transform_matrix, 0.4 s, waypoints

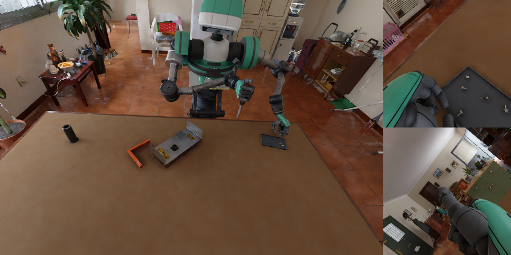R 478 164 1128, 56 82 9, 82 -57 12, 0, tips 66 94 80, 21 36 68, 5 32 58, -11 29 54, -27 36 67. L 392 411 787, 18 -19 -96, -49 -87 8, 2, tips 17 -34 107, 18 -60 108, 6 -43 74, -10 -40 66, -21 -40 60. Base. Camera 1157 -175 1515, -74 5 -68, 1 100 7
right matrix: -0.147 0.816 0.560 0.478 -0.003 -0.566 0.824 0.164 0.989 0.119 0.086 1.128; gripper: 0.000; thumb: 0.066 0.094 0.080; index: 0.021 0.036 0.068; middle: 0.005 0.032 0.058; ring: -0.011 0.029 0.054; little: -0.027 0.036 0.067
left matrix: 0.853 -0.490 0.179 0.392 -0.457 -0.868 -0.193 0.411 0.250 0.083 -0.965 0.787; gripper: 0.002; thumb: 0.017 -0.034 0.107; index: 0.018 -0.060 0.108; middle: 0.006 -0.043 0.074; ring: -0.010 -0.040 0.066; little: -0.021 -0.040 0.060
base: 0.000 0.000 0.000

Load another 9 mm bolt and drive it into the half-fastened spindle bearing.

right matrix: -0.145 0.816 0.559 0.477 0.000 -0.565 0.825 0.164 0.989 0.120 0.082 1.129; thumb: 0.064 0.095 0.080; index: 0.022 0.037 0.064; middle: 0.005 0.035 0.057; ring: -0.012 0.031 0.051; little: -0.028 0.037 0.065
left matrix: 0.862 -0.471 0.187 0.393 -0.439 -0.879 -0.187 0.410 0.252 0.080 -0.964 0.781; index: 0.018 -0.060 0.107
